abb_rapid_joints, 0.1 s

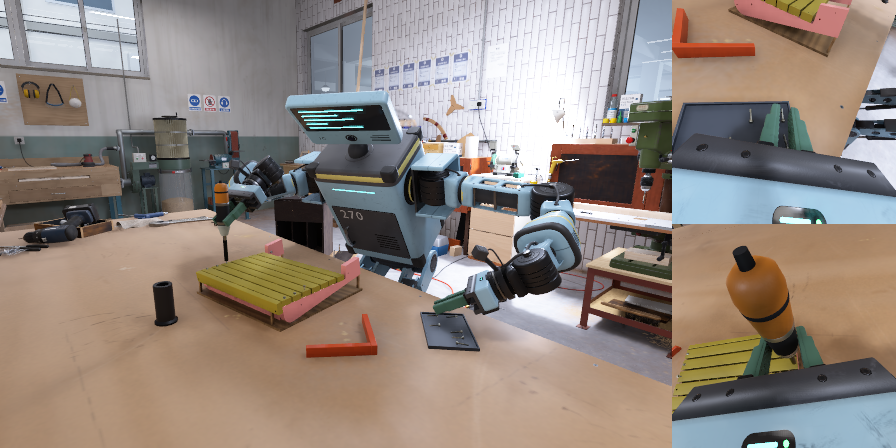R joints 112 30 -63 115 -148 96 66, 628 -117 944, 83 1 -56, 0 -100 0, 35. L joints 108 86 -90 87 -27 68 -98, 476 432 791, 22 -83 -51, -97 -25 0, 13. Torso joints 266. Base. Camera 1241 719 1153, -78 -59 -22, -60 80 0
T_ROB_R: MoveAbsJ [111.7,29.8,-63.2,114.7,-148.3,95.8,66.4], vmax, fine, tool0;
T_ROB_R: g_MoveTo 34.6;
T_ROB_L: MoveAbsJ [108.2,86.2,-89.7,87.4,-26.7,67.9,-97.6], vmax, fine, tool0;
T_ROB_L: g_MoveTo 13.1;
Set_torso [266.3];
Set_base [0.0,0.0,0.0];

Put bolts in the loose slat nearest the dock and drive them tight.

T_ROB_R: MoveAbsJ [111.9,29.6,-63.2,114.2,-148.2,95.7,66.1], vmax, fine, tool0;
T_ROB_R: g_MoveTo 0.0;
Set_base [0.0,-0.1,0.0];
